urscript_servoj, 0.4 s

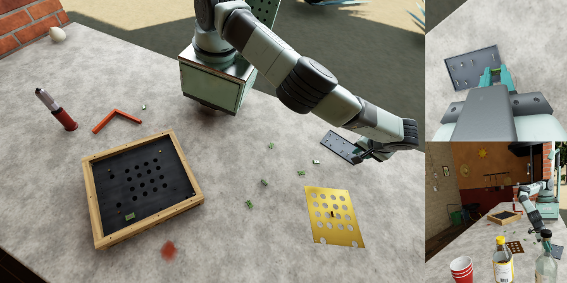R joints -54 92 67 62 -60 54 -54, 13 613 44, -38 15 -91, 37 93 0, 22. Camera 604 231 644, -51 -19 -84, -44 89 6
servoj([-0.9362, 1.5976, 1.1767, 1.0802, -1.0425, 0.9374, -0.9426])
rq_move(195)

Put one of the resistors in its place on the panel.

servoj([-0.8522, 1.6880, 1.2584, 1.0893, -0.9822, 0.8816, -1.0818])
rq_move(222)
